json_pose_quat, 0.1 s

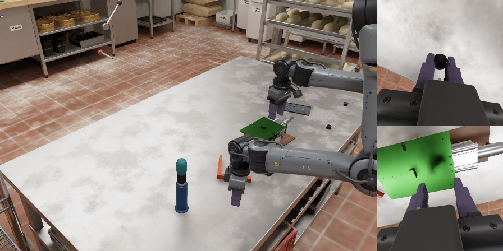R 447 -120 930, 1 0 -100, -4 -100 0, 46. L 300 290 826, 1 0 -100, 51 -86 0, 21. Base. Camera -176 953 1616, 62 -58 -53, -68 -74 1
{"right": {"position": [0.447, -0.120, 0.930], "rotation": [0.002, -1.000, 0.019, -0.003], "gripper": 0.046}, "left": {"position": [0.300, 0.290, 0.826], "rotation": [0.001, 0.965, 0.263, 0.003], "gripper": 0.021}, "base": [0.000, 0.000, 0.000]}

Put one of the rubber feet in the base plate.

{"right": {"position": [0.435, -0.166, 0.928], "rotation": [0.001, -0.999, 0.034, -0.002]}, "left": {"position": [0.317, 0.251, 0.843], "rotation": [-0.003, 0.966, 0.258, 0.000], "gripper": 0.000}}
